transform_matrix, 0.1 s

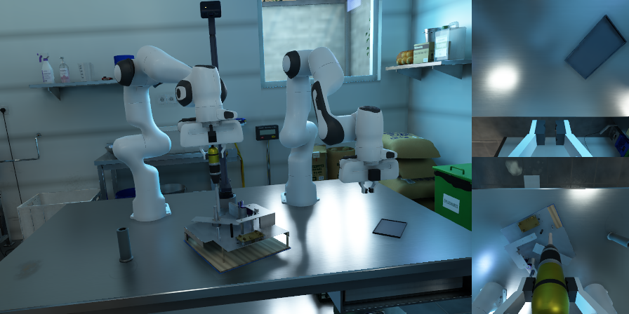R 529 -57 358, 7 2 -100, 0 -100 -2, 35. L 522 470 190, 0 0 -100, 1 100 0, 12. Camera 1630 -83 572, -98 9 -20, 10 99 -6
right matrix: 0.998 -0.001 0.068 0.529 -0.003 -1.000 0.017 -0.057 0.068 -0.018 -0.998 0.358; gripper: 0.035
left matrix: -1.000 0.005 0.000 0.522 0.005 1.000 -0.003 0.470 0.000 -0.003 -1.000 0.190; gripper: 0.012

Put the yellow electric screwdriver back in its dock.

right matrix: 0.998 -0.004 0.064 0.519 -0.004 -1.000 0.011 -0.111 0.064 -0.012 -0.998 0.361; gripper: 0.024
left matrix: -1.000 0.005 0.000 0.522 0.005 1.000 -0.002 0.470 0.000 -0.002 -1.000 0.190
